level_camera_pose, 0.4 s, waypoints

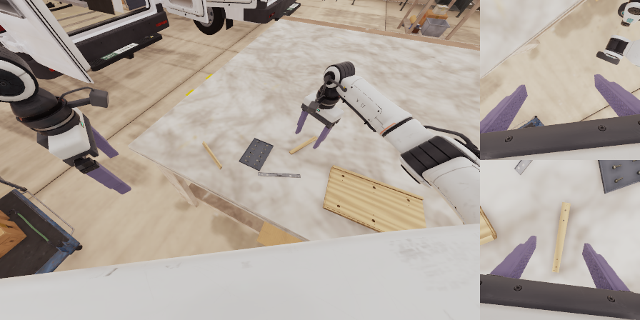R 279 496 453, 0 100 -1, -56 1 83, 88. L -334 373 225, 0 100 0, 58 0 -81, 128. Base. Camera 556, 0 82 57, 100 0 0
R570624363500600499444501583088 L417593306500600500558500419128 B500500500

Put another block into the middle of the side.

R571632364500600500444500583049
